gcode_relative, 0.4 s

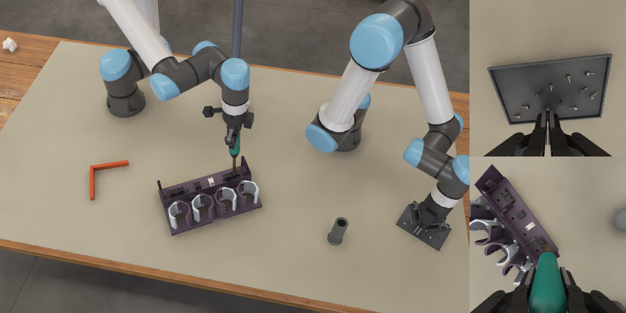R 312 64 970, -1 -1 -100, -100 8 1, 36. L 410 680 790, 17 -11 -98, 56 83 0, 2. Camera 1122 219 2011, -58 -11 -81, -19 98 0

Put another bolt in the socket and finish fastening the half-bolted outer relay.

T1 G91 G1 X0.8 Y1.1 Z-3.2 A0.0 B0.0 C0.0 S26.3
T2 G91 G1 X0.0 Y0.0 Z0.0 A0.0 B0.0 C0.0 S0.1
